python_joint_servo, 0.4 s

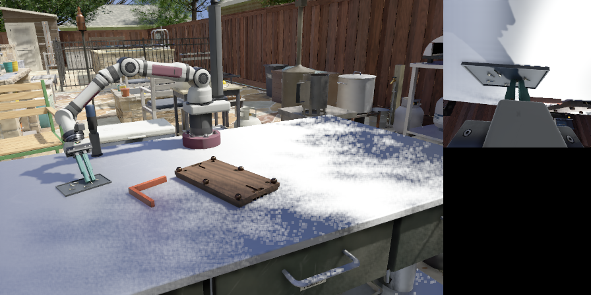R joints 81 72 57 24 77 36, 236 -480 18, 63 18 -75, -28 96 0, 6. Camera 1343 -471 444, -88 37 -31, 40 92 -3
arm.servo_j([1.416, 1.257, 0.996, 0.415, 1.352, 0.624])
arm.gripper.move(0.006)

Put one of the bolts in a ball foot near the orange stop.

arm.servo_j([1.413, 1.219, 1.017, 0.404, 1.365, 0.636])
arm.gripper.move(0.000)
